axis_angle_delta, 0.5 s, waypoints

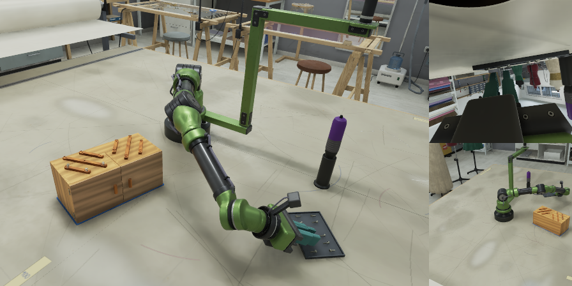R 282 550 793, -63 63 -45, -71 -71 0, 11. Camera 879 607 1348, -75 -42 -51, -52 85 6

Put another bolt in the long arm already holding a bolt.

position: -0.1 -0.1 -1.2; rotation: -0.02 -0.05 -1.00 0.1
